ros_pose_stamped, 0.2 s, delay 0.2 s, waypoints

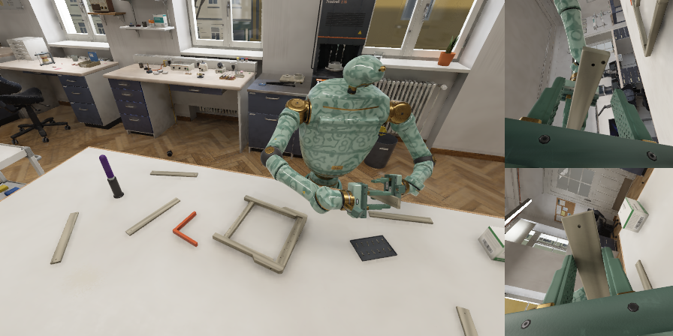R 609 -8 269, 0 100 0, 50 0 -87, 33. L 453 47 178, 30 -94 15, 50 2 -87, 58. Base. Camera 1197 -457 823, -81 1 -58, 0 100 0
right_pose: {position: {x: 0.6087, y: -0.0084, z: 0.2688}, orientation: {x: -0.682, y: -0.183, z: -0.182, w: 0.684}}
right_gripper: {position: 0.0328}
left_pose: {position: {x: 0.4525, y: 0.0474, z: 0.1784}, orientation: {x: 0.065, y: 0.648, z: -0.697, w: 0.299}}
left_gripper: {position: 0.0576}
base: {forward: 0.0000, left: 0.0000, turn_left: 0.000}

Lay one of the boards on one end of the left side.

right_pose: {position: {x: 0.6094, y: -0.0219, z: 0.2636}, orientation: {x: -0.700, y: -0.202, z: -0.178, w: 0.661}}
right_gripper: {position: 0.0228}
left_pose: {position: {x: 0.4379, y: 0.1250, z: 0.1697}, orientation: {x: 0.103, y: 0.743, z: -0.607, w: 0.260}}
base: {forward: 0.0001, left: -0.0001, turn_left: 0.000}
